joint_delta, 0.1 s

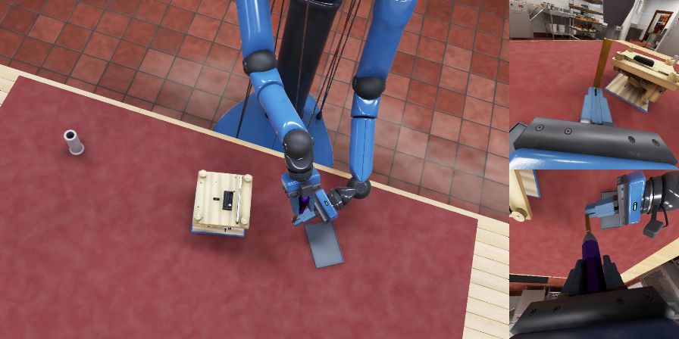R joints -34 33 79 3 -82 -2, 612 151 268, 38 31 -87, -60 80 3, 34. L joints 15 10 57 87 -57 72, 596 155 101, 68 -69 -25, -71 -70 0, 2. Torso joints 762. Base. Camera 1170 51 1660, -41 -4 -91, -29 95 9

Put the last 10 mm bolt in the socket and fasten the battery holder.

R483499500444500606490 L500499500502500499498 B500500500
